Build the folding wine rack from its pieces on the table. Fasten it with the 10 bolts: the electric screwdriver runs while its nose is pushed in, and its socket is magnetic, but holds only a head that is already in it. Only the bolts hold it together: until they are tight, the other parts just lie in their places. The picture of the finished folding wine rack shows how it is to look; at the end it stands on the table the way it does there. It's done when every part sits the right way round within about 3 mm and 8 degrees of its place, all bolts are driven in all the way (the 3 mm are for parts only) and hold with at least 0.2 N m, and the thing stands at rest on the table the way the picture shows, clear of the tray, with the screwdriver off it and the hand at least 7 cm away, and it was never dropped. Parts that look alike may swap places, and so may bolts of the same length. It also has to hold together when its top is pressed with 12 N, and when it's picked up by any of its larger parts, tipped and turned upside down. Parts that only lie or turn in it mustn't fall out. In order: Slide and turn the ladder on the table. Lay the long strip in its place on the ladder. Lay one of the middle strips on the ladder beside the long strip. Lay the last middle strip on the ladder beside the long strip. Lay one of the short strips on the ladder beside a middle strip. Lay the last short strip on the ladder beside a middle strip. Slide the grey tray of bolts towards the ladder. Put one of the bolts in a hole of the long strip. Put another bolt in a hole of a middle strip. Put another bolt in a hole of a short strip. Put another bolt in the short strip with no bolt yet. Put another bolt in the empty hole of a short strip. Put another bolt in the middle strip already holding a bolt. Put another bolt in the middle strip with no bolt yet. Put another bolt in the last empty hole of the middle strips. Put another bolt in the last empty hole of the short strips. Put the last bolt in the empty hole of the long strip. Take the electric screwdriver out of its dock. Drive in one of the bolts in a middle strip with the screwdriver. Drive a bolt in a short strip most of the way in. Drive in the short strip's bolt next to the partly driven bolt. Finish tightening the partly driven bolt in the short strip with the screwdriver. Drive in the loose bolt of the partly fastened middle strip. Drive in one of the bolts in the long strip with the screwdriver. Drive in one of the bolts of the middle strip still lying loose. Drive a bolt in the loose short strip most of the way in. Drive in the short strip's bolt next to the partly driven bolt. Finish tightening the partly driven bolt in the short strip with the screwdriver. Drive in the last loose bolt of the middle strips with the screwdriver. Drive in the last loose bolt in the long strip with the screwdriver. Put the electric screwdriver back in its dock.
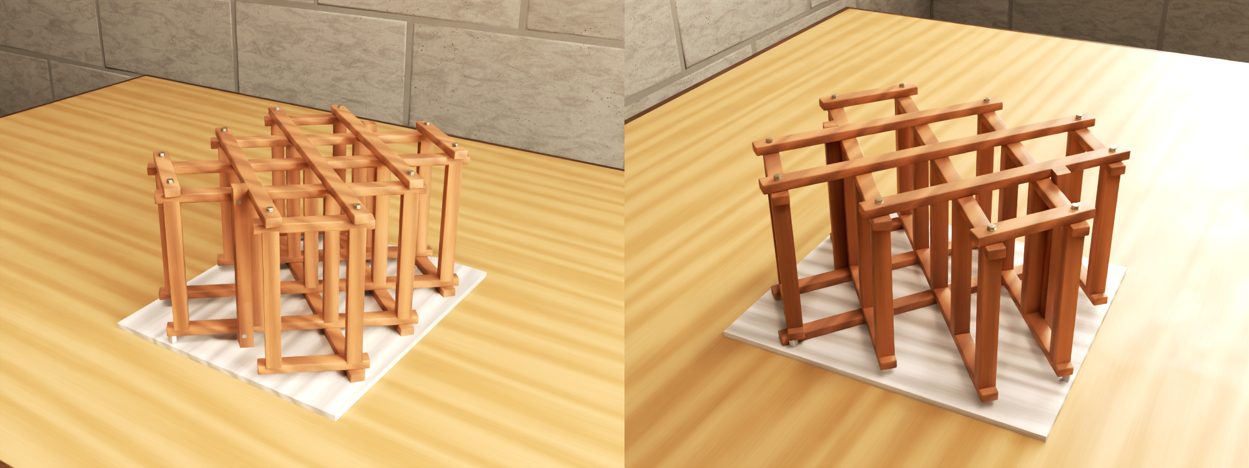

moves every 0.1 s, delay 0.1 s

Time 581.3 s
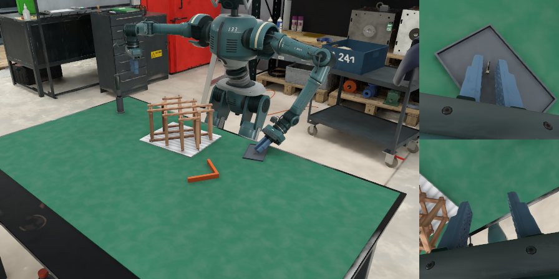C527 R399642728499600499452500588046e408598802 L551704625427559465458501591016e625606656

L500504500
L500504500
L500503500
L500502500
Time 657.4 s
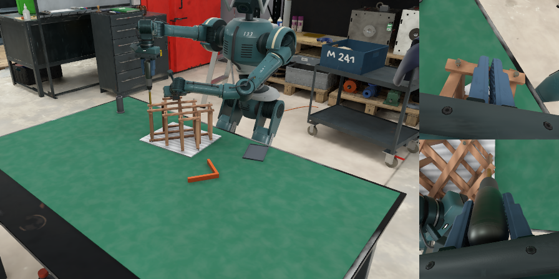C527 R426628674500600499407500537034e427590748 L449664701476552582596501528004e537640652

hold
R499505501
hold
hold
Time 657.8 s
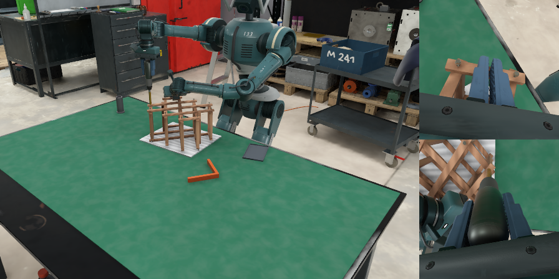C527 R426629674500600499407500536034e427590748 L449664701476552582596501528004e537640652

hold
hold
R499506501
hold
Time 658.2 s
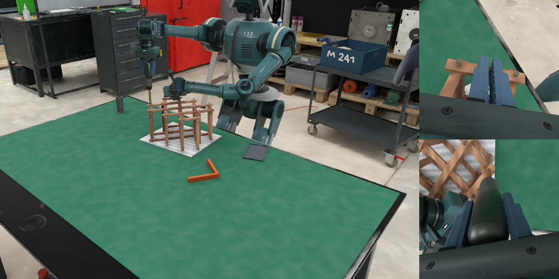C527 R426629674500600499407500537034e427590748 L449664701476552582596501528004e537640652

hold
hold
hold
hold
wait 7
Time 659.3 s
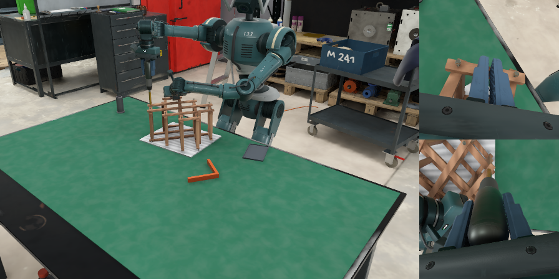C527 R426629674500600499407500537034e427590748 L449664701476552582596501528004e537640652

hold
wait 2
R498501501
R498488500
R500482502
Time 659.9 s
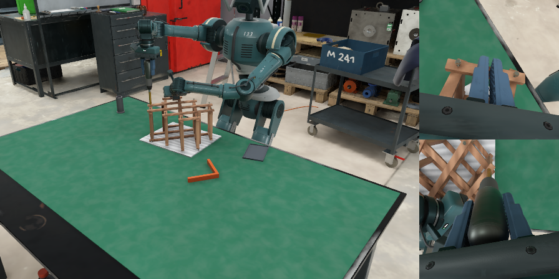C527 R426628674500600499407500537034e427590748 L449664701476552582596501528004e537640652

R503486506
R507495512
R510498520
R514499527
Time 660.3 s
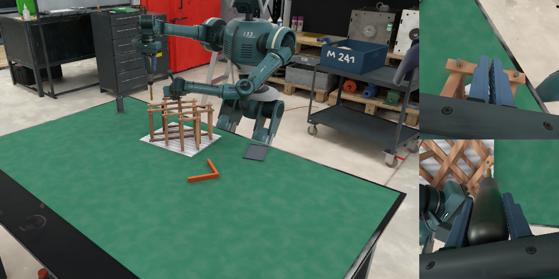C527 R429623679500600500407500537034e426588752 L449664701476552582596501528004e537640652

R516499530e495500529
R516499530
R515499529
R514500526
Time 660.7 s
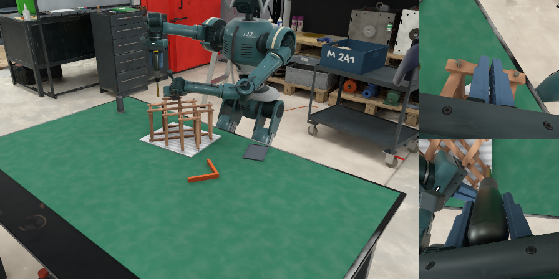C527 R435623691500600500407500537034e424589762 L449664701476552582596501528004e537640652

R510500519
R506500511
R502500504
hold
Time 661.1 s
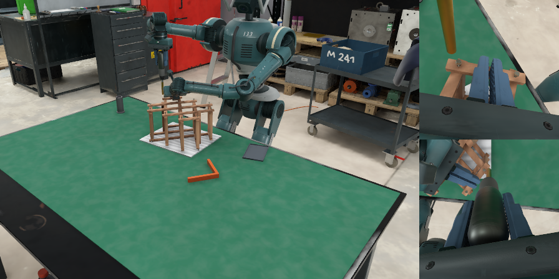C527 R439623698500600500407500537034e424590769 L449664701476552582596501528004e537640652

R499499500
hold
hold
hold
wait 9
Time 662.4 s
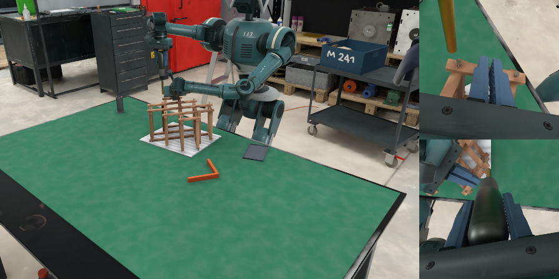C527 R439623698500600500407500537034e424590769 L449664701476552582596501528004e537640652

hold
hold
hold
hold
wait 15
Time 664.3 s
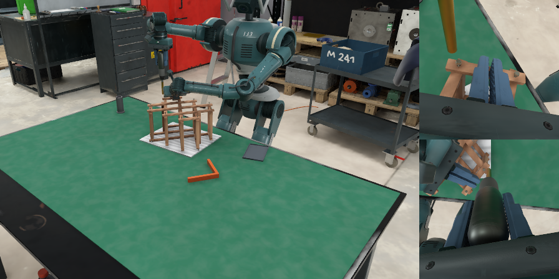C527 R439623698500600500407500537034e424590769 L449664701476552582596501528004e537640652

hold
hold
hold
hold
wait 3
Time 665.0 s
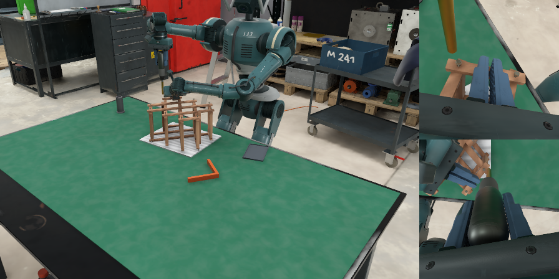C527 R439623698500600500407500537034e424590769 L449664701476552582596501528004e537640652

hold
hold
hold
hold
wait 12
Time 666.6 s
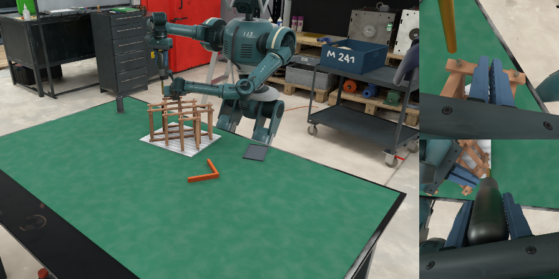C527 R439623698500600500407500537034e424590769 L449664701476552582596501528004e537640652

hold
hold
hold
hold
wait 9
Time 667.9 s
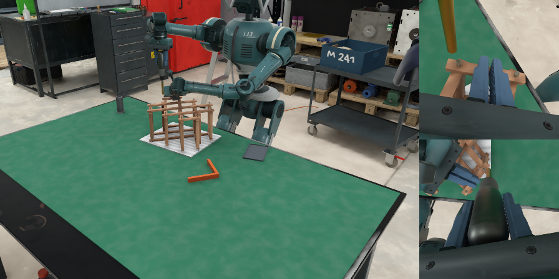C527 R439623698500600500407500537034e424590769 L449664701476552582596501528004e537640652

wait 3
R500500500
R501500499
R502501499
R503501498
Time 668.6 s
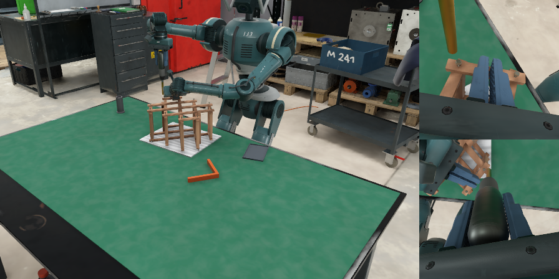C527 R439624698500600500407500537034e424590769 L449664701476552582596501528004e537640652

R504501497
R504502498
R502502499
R501502499
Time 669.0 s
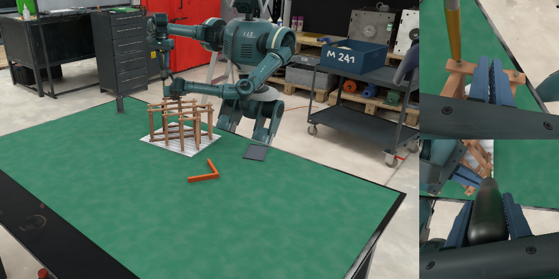C527 R441625697500600500407500537034e424590768 L449664701476552582596501528004e537640652

R500503499
R500503499
R500502500
R500502500
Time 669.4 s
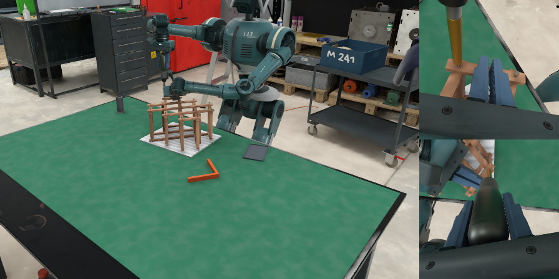C527 R441626697500600500407500537034e424590768 L449664701476552582596501528004e537640652

R499503500
R499504500
R499504500
R500505500
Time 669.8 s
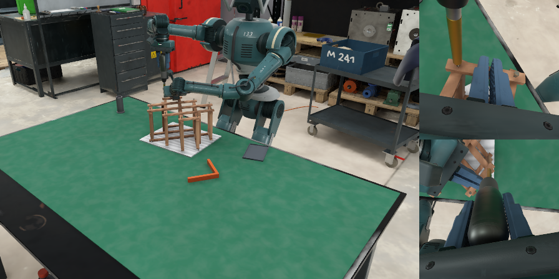C527 R441626697500600500407500537034e424591768 L449664701476552582596501528004e537640652

hold
R500505500
R499505500
R499504500
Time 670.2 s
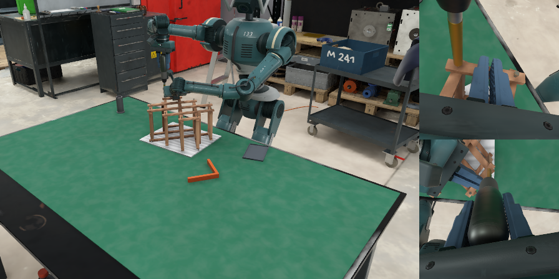C527 R442627697500600500407500537034e424591768 L449664701476552582596501528004e537640652

R499504500
hold
hold
hold
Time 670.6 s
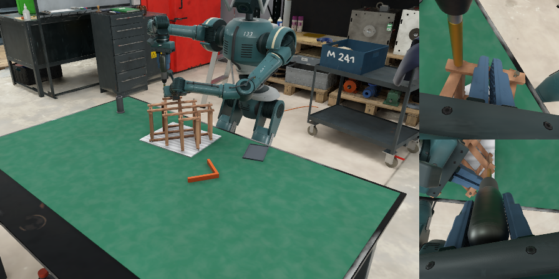C527 R442627697500600500407500537034e424591768 L449664701476552582596501528004e537640652

R499504500
hold
hold
hold
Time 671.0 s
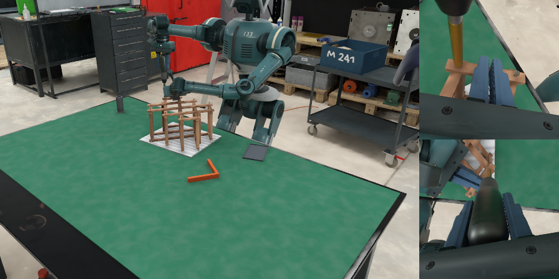C527 R442627697500600500407500537034e424591768 L449664701476552582596501528004e537640652

R499504500
hold
hold
hold
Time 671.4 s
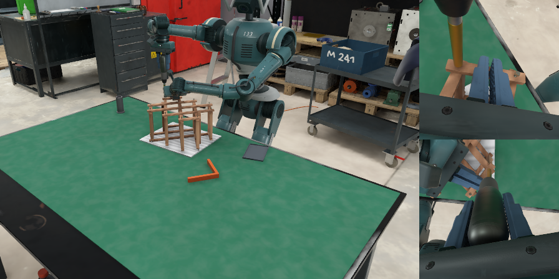C527 R442627697500600500407500537034e423591768 L449664701476552582596501528004e537640652

hold
hold
hold
hold
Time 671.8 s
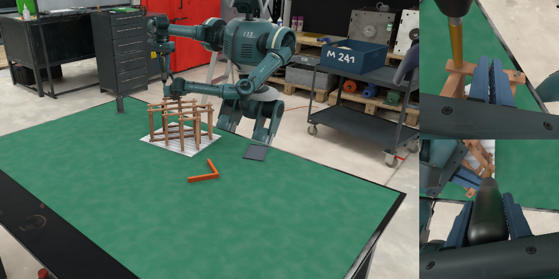C527 R442627697500600500407500537034e423591768 L449664701476552582596501528004e537640652

hold
hold
L501507500
hold
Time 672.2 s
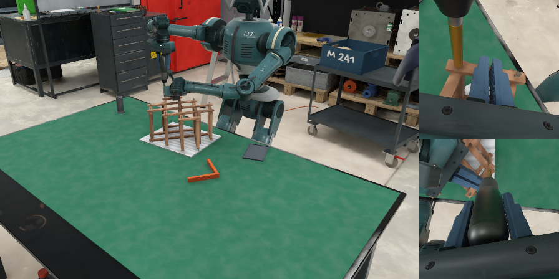C527 R442627697500600500407500537034e423591768 L449664702476552582596501528004e537640652

L500506500
hold
hold
hold
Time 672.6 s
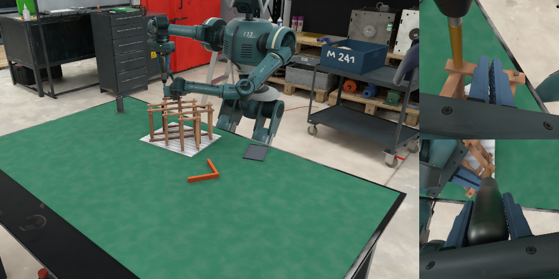C527 R442627697500600500407500537034e423591768 L449664701476552582596501528004e537640652

hold
hold
R499504500
hold
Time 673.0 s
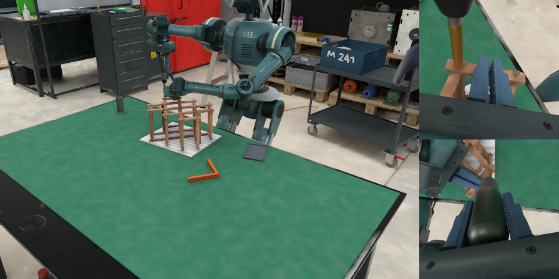C527 R442627697500600500407500537034e423591768 L449664701476552582596501528004e537640652

hold
hold
hold
R499504500
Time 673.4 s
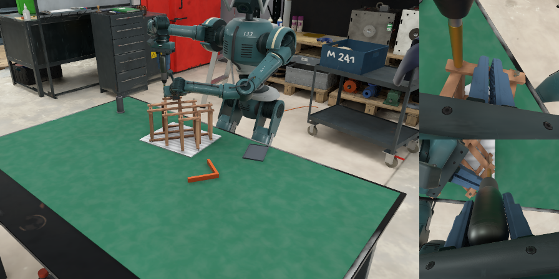C527 R442628697500600500407500537034e423591768 L449664701476552582596501528004e537640652

hold
hold
L501507500
hold
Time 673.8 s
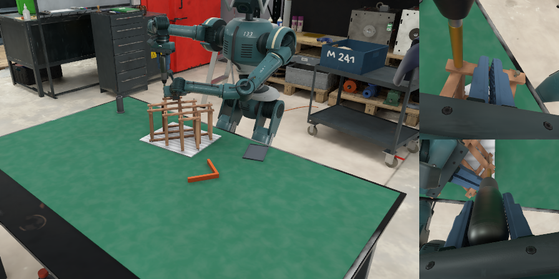C527 R442628697500600500407500537034e423591768 L449664701476552582596501528004e537640652

hold
R499504500
hold
hold
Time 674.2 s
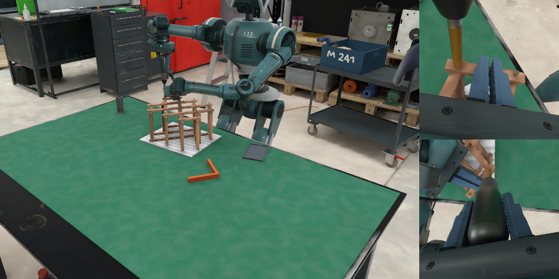C527 R442628697500600500407500537034e423592768 L449664701476552582596501528004e537640652

hold
hold
L500507500
hold
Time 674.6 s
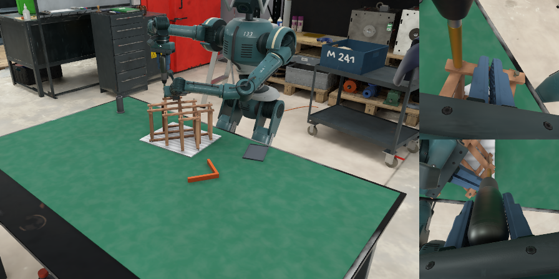C527 R442628697500600500407500537034e423592768 L449664701476552582596501528004e537641652

hold
hold
hold
hold
